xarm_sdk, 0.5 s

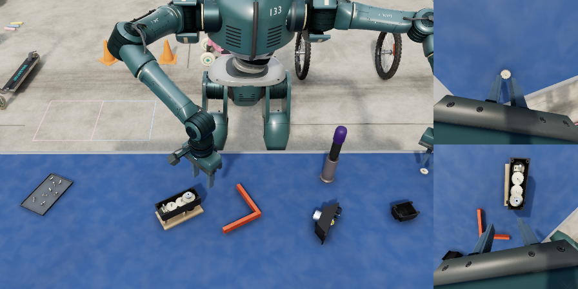R 522 -158 159, 0 0 -100, -70 -71 0, 49. L 366 595 47, 0 0 -100, -64 -76 0, 18. Base. Camera 1232 -108 1035, -69 -1 -72, 0 100 -1
right.set_servo_cartesian([521.5, -158.0, 158.7, 179.9, -0.1, -44.6])
right.set_gripper_position(382)
left.set_servo_cartesian([366.1, 594.6, 46.8, 180.0, 0.3, -40.1])
left.set_gripper_position(142)
base.move(0.0, 0.0, 0.0)

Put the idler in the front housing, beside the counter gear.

right.set_servo_cartesian([521.5, -157.9, 158.6, 179.9, -0.1, -44.6])
left.set_servo_cartesian([364.8, 595.0, 31.0, 180.1, 0.1, -40.2])
